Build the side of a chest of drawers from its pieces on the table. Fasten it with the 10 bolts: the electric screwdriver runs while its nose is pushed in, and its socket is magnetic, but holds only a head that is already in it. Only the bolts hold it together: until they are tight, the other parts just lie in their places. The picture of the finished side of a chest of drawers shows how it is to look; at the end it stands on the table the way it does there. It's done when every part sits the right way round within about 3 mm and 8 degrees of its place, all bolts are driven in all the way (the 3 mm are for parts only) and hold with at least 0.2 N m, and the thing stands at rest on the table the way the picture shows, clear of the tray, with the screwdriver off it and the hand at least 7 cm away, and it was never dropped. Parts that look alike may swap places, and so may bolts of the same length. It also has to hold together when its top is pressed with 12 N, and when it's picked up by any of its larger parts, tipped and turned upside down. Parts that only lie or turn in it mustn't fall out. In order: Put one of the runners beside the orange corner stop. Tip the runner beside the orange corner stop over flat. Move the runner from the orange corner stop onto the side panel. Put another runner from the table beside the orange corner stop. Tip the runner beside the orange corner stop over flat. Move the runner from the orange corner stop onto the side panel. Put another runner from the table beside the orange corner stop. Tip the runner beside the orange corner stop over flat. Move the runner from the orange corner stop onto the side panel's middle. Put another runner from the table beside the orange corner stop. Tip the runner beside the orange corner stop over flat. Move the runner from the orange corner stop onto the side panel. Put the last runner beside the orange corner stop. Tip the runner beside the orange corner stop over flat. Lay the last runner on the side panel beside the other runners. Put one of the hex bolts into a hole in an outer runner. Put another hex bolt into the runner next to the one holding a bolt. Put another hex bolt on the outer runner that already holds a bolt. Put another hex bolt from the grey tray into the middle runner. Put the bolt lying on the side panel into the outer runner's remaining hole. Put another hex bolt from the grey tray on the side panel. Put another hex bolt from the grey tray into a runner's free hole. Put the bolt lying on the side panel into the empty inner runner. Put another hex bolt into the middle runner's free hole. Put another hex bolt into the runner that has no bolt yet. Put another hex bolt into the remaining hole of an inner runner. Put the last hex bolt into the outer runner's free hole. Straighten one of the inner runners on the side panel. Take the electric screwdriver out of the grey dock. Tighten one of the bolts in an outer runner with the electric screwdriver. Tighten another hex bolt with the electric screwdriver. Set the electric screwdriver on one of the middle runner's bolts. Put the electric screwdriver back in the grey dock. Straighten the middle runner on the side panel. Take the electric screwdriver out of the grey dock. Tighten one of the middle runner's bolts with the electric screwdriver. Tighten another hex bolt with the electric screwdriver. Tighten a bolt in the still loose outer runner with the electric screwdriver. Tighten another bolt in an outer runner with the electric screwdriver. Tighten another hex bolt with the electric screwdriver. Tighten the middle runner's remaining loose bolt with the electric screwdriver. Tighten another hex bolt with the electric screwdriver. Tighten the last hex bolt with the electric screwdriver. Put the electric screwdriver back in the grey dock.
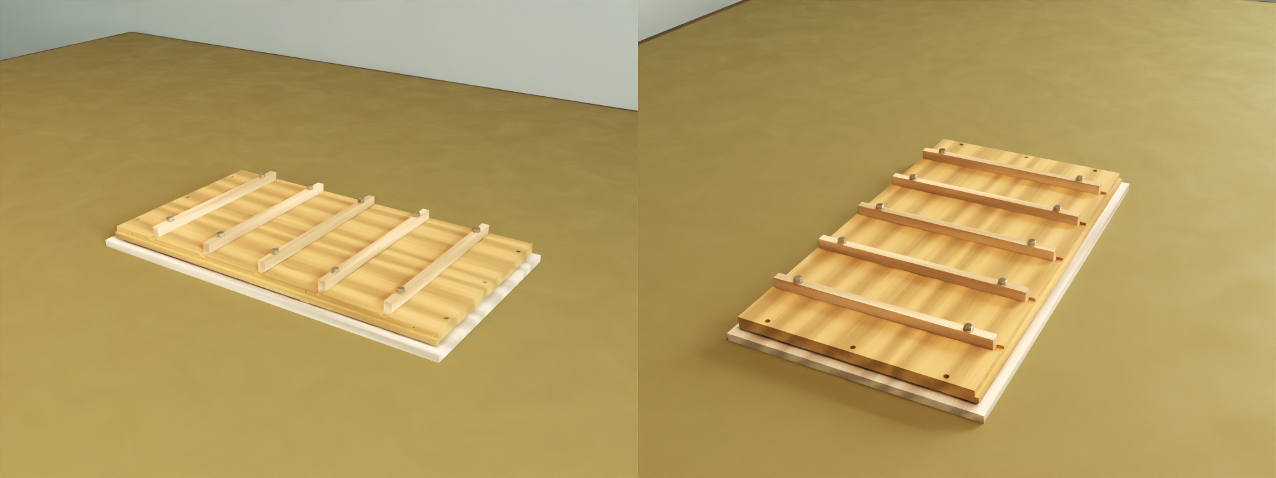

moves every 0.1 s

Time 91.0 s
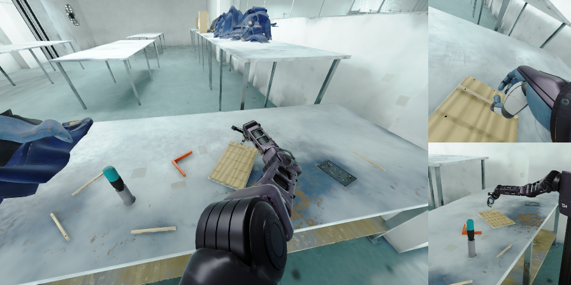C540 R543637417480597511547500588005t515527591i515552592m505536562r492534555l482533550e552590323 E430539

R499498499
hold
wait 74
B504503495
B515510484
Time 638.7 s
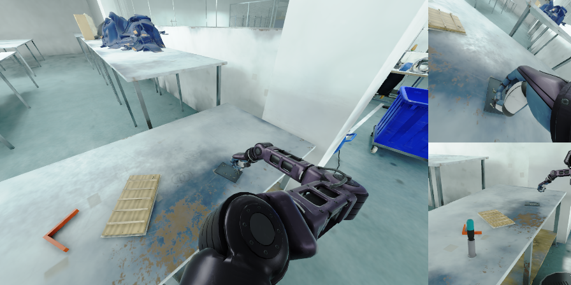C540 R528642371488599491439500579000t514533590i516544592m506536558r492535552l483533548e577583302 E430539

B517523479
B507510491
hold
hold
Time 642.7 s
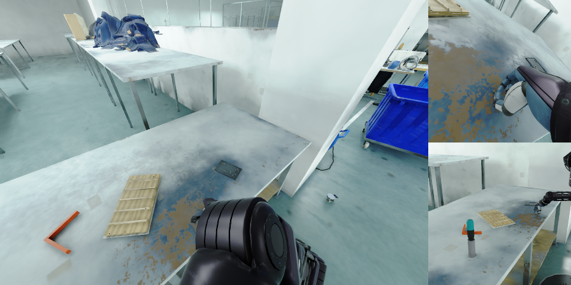C540 R491675332484599497490501599000t515533590i516544592m506536559r492534553l483533548e555620271 E430539

R499504500
R499507500
R500508499t500501499e500499503
R500507499i500499500e502498504
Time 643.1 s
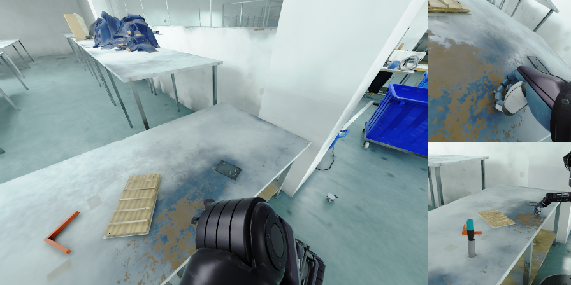C540 R491678332484599497490501599000t514533590i516544592m506536559r492534553l483533548e555621271 E430539

R499504499
R499503499
hold
hold
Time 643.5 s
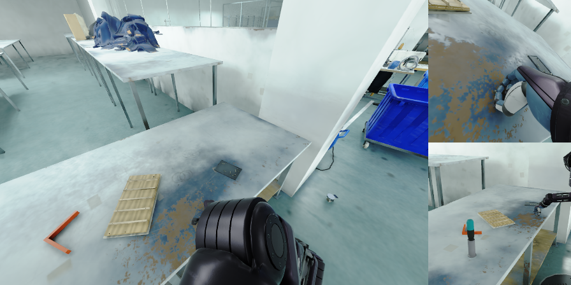C540 R491679332484599498490501599000t514533590i516544592m506536559r492534553l483533548e555621271 E430539

hold
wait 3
Rt500500499i500499500
Rt500498500i500502500
Rt500495500i499505500
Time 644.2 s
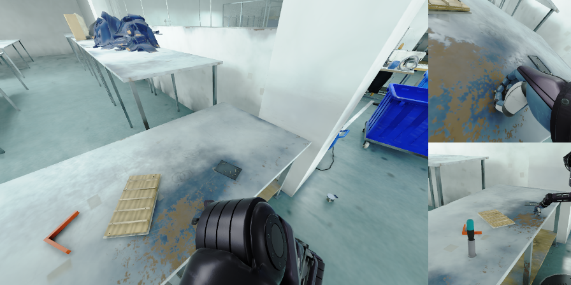C540 R491679332484599497490501599000t514532590i516545592m506536559r492534553l483533548e555621271 E430539

Rt500494501i499509500m500500501r500500501l500500501
Ri499507500m500500502
Rr500500502l500500502
Ri500501500m500500502
hold
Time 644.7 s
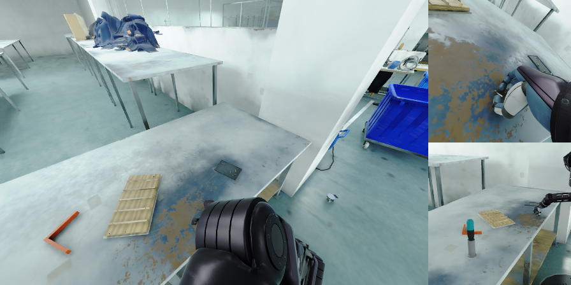C540 R491679332484599497490501599005t514527591i515553592m506536561r492534555l482533550e555621271 E430539

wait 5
R499499499
R499497499
R498495499501499499500
R498494500501497499500
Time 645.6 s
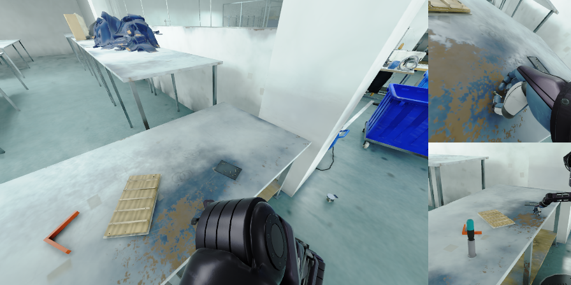C540 R490677332485599498489500599005t514526591i515553592m506536562r492534555l482533550e555620271 E430539

R498494500500494500500
R498494500499490501500
R498495501499487500500
R497497501499484500500e515482527
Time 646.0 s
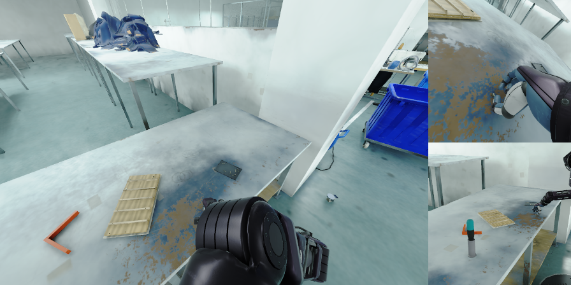C540 R490675332485599495477501597005t514526591i515553592m506536562r492534555l482533550e559617277 E430539

R497498500500482500500
R498499501500482500500
R498499501499482500500
R498499501499481500500
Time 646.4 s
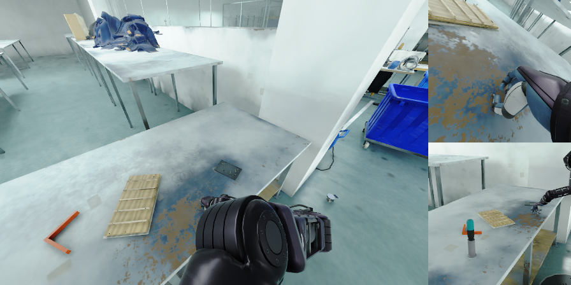C540 R489675332487599490449502586005t514526591i515553592m506536562r492534555l482533550e564608289 E430539

R498499501499481500500
R498499502499481500500
R498499501499481500500
R498499501499481501500
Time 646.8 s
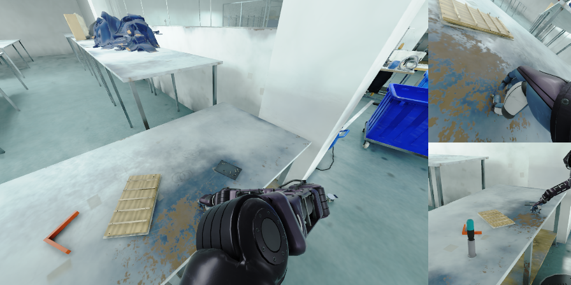C540 R489675333490599486427503569005t514526591i515553592m506536562r492534555l482533550e565598303 E430539

R498499501499481501500
R498500501499482500500
R497500501499482500500
R497500500499481500500
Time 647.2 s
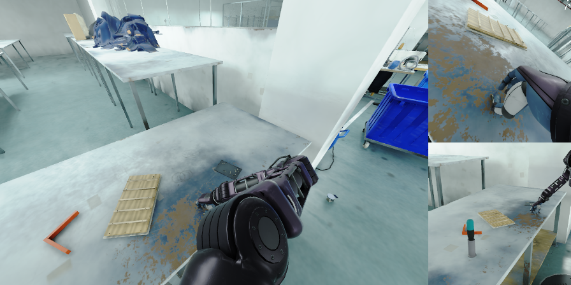C540 R488675333494598483412503547005t514526591i515553592m506536562r492534555l482533550e560587318 E430539

R498499500500481500500
R498499500499481500500
R498499500499482500500
R498499501499482500500
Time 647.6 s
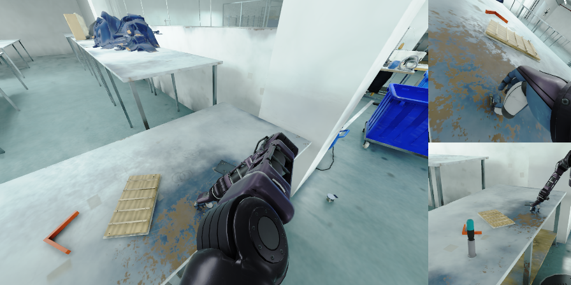C540 R488675333498598481402503521005t514526591i515553592m506536562r492534555l482533550e548577331 E430539

R498499500499481500500
R498499501500481500500
R498498502500482500500
R499498501499482500500
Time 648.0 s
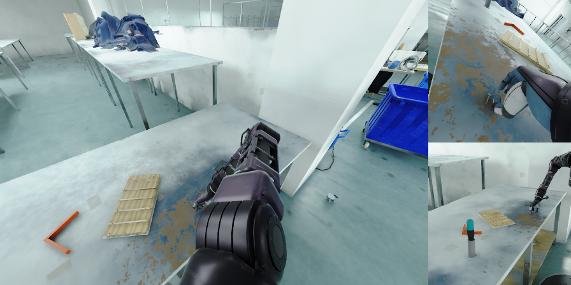C540 R487674334502598481400502498005t514526591i515553592m506536562r492534555l482533550e537572338 E430539

R499499499499481499500
R499500499499481499500
R498500500499481500500
R498499500499481500500
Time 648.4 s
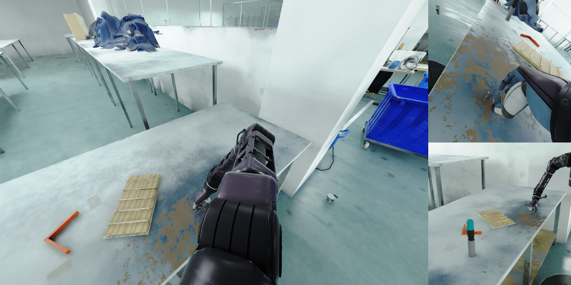C540 R487674334508598481406502467005t514526591i515553592m506536562r492534555l482533550e533573339 E430539

R498499499500481500500
R498499499500481500500
R498499500500481500500
R498500499499482500500
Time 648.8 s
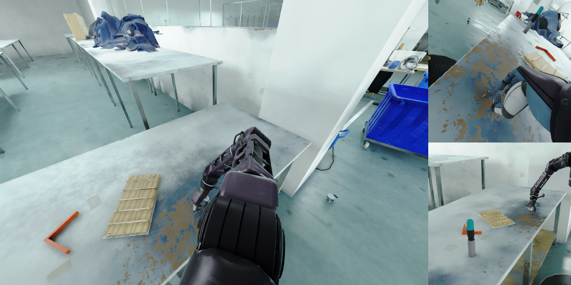C540 R486674334513598484418501443005t514526591i515553592m506536562r492534555l482533550e531577339 E430539

R498500499499482500500
R498499500500482499500
R498499500500481499500
R498499500499482500500
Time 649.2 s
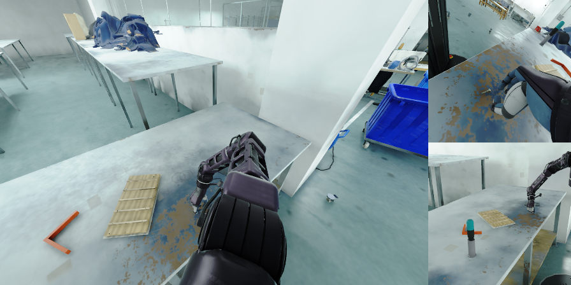C540 R486674335518598487436501423005t514526591i515553592m506536562r492534555l482533550e528581339 E430539

R499499500499485500500
R499499500500488500500
R499499500500490500500
R499499500500494500500
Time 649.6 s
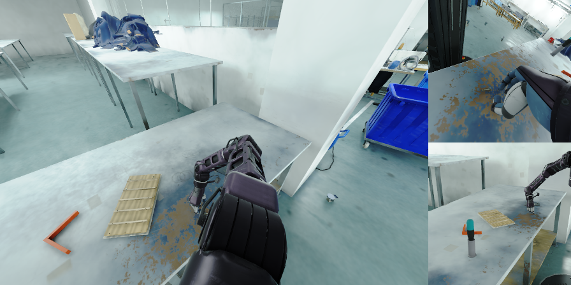C540 R486674335519598489449500414005t514526591i515553592m506536562r492534555l482533550e526584338 E430539

hold
hold
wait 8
R500500499500499500500
R502502496500498500500
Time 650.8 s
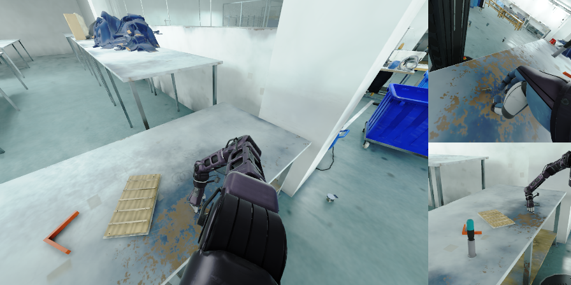C540 R486674335519598489451500413005t514526591i515553592m506536562r492534555l482533550e525584338 E430539

R503503494500498500500
R506505492500497500500
R507506492500496500500
R507506492500496500500
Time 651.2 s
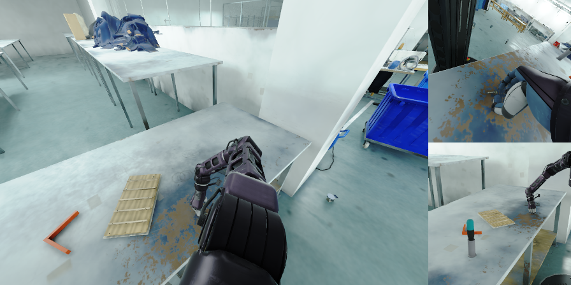C540 R488676332520598490455500410005t514526591i515553592m506536562r492534555l482533550e526585338 E430539

R505506493500497500500
R503506495
R501505497
R500504499
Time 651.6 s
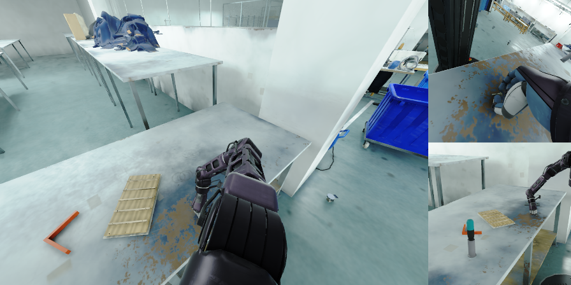C540 R490679331520598491457500410005t514526591i515553592m506536562r492534555l482533550e526586337 E430539

R499503499
R499502499
Rt500499500
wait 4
Ri499501500
Rt500504500i500495500
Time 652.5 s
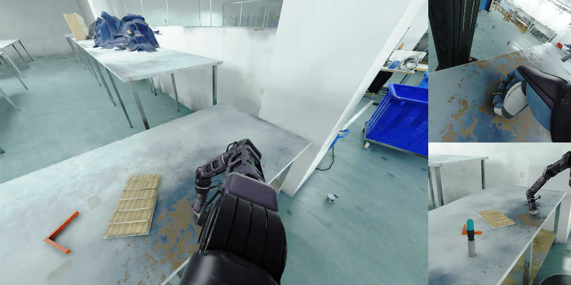C540 R489679331520598491457500410006t515526590i515552591m506536562r492534555l482533550e525587337 E430539

hold
hold
Rt500503501i501495501
hold
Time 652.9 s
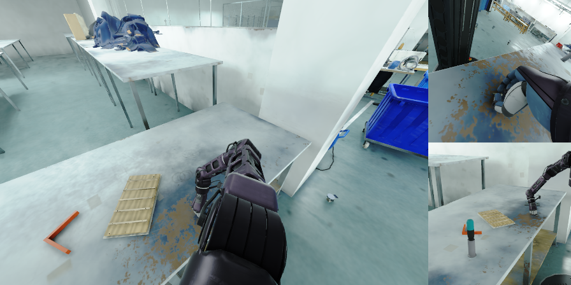C540 R489679331520598491457500410000t515530590i516546592m506536562r492534555l482533550e525587337 E430539

R500501499t500503501i501495500
Rt500503500
R500501499t500501500i500499500
Rt500501499i500498498m500500499
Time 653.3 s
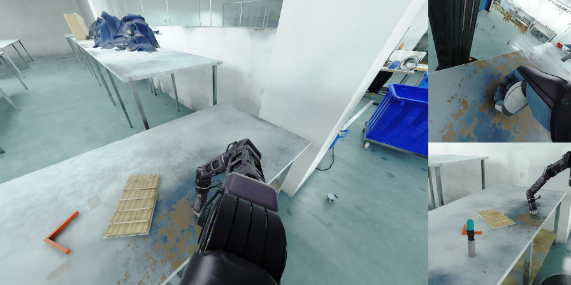C540 R489679331520598491457500410000t515532590i516543592m506536562r492534555l482533550e525587337 E430539

Rm500500498r500500498l500500498
Rt500502499i500497498m500500497
Ri500498500r500500498l500500498
Rm500500498r500500498l500500498
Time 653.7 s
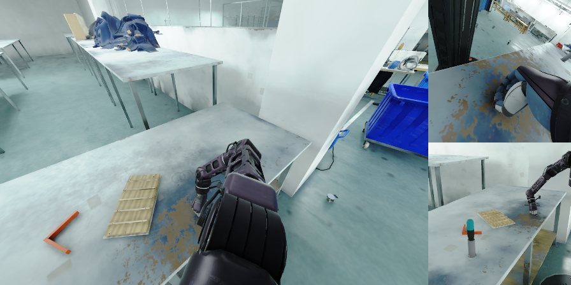C540 R490679331520598491457500410000t515532590i516543591m506536559r492534553l482533548e525587337 E430539

Rm500500498
R500499499l500501499
R500497499t500501500
R500493499
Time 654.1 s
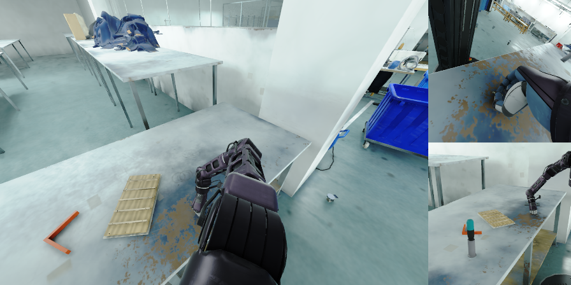C540 R490678330520598491457500410000t515532590i516543592m506536558r492534552l482534546e526586337 E430539

R499488499
R500484499m500500501
R500480500l500500501
R500478501
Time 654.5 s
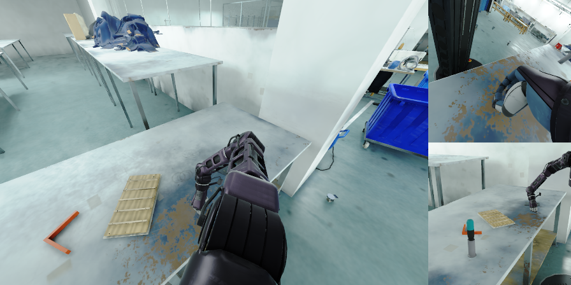C540 R490671331520598491457500410000t515532590i516542592m506536558r492534552l482534547e527581339 E430539

R500477500
R499478499
R499480499
R500486499
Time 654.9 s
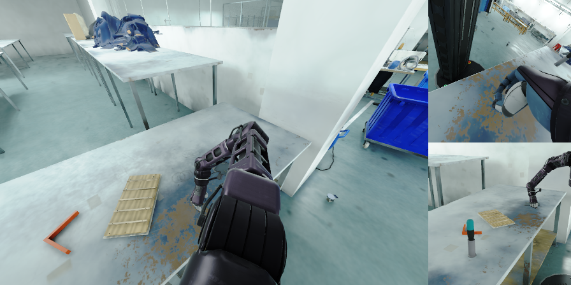C540 R490663331520598491457500410000t515532590i516542592m506536558r492534552l482534547e529573341 E430539

R500493499
hold
hold
hold
Rr500500501
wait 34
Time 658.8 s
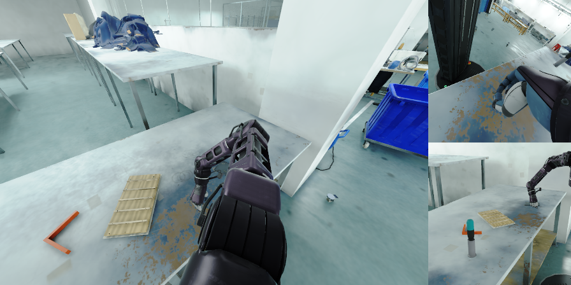C540 R490662331520598490457500410000t515532590i516542592m506536558r492534553l482534547e529571341 E430539

B499499500
B496493500
B490482500
B483471500
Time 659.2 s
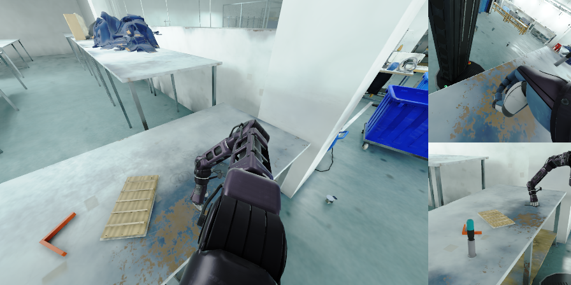C540 R491662332521597491457500410000t515532590i516542592m506536558r492534553l482534547e529571341 E430539

B477461500
B474455500
B472450500
B471450501
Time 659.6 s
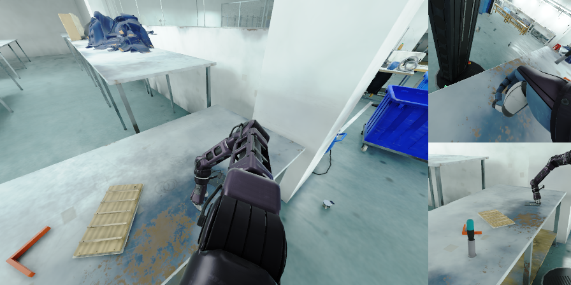C540 R490662331520598490457500410000t515532590i516542592m506536558r492534553l482534547e527571339 E430539

B473453501
B476458500
Ri500498498 B481467500
B487477500
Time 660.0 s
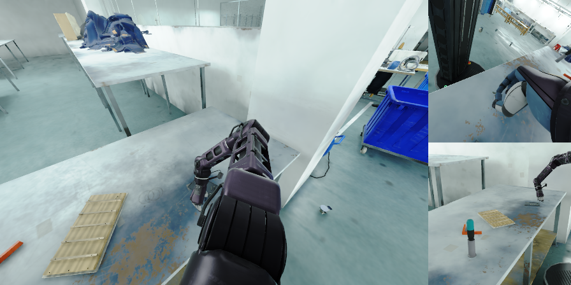C540 R489662330520598490457500410000t515532590i516543592m506536558r492534553l482534547e527571339 E430539

B494489500
hold
hold
hold
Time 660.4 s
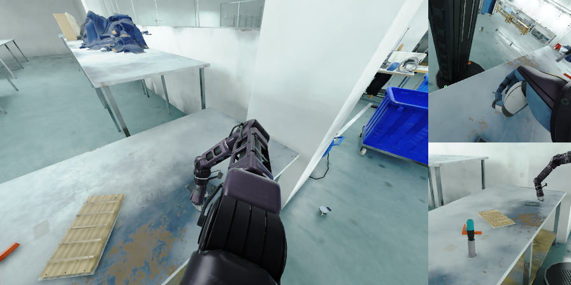C540 R490662330520598491457500410000t515532590i516543592m506536558r492534553l482534547e529571341 E430539

hold
hold
hold
hold
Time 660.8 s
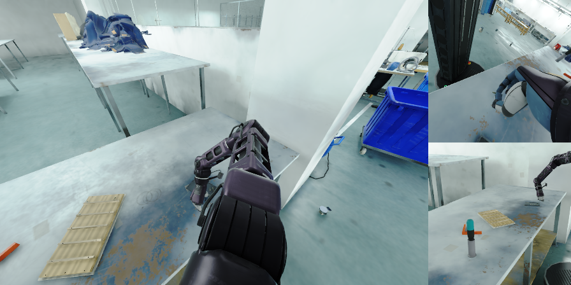C540 R490662331520598490457500410000t515532590i516543592m506536558r492534553l482534547e529571341 E430539

hold
hold
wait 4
R500499499
hold
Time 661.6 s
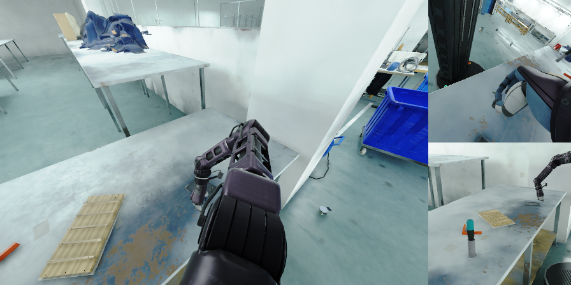C540 R490662331520598491457500410000t515532590i516543592m506536558r492534553l482534547e529571341 E430539

R499499499
R499499499e503502502
hold
hold
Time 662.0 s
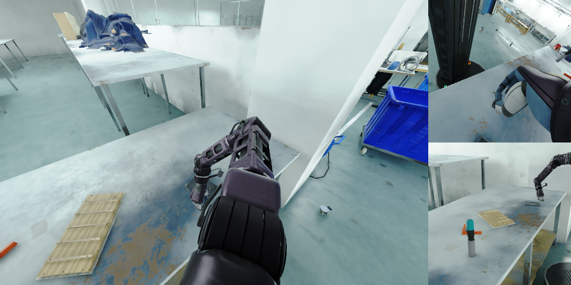C540 R490659331520598491457500410000t515532590i516543592m506536558r492534553l482534547e530569341 E430539

Re503502502
hold
hold
Re504503501
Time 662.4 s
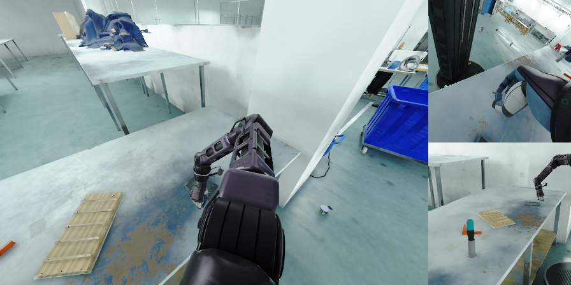C540 R490656331520598491457500410000t515532590i516543592m506536558r492534553l482534547e530566341 E430539

hold
hold
Re504503498
hold
